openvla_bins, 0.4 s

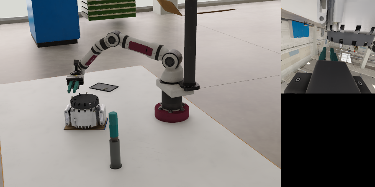R -320 -14 1797, 1 44 -90, 100 -3 0, 13. Camera 1561, -2 -93 -36

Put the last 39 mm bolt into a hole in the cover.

129 126 129 130 126 129 83
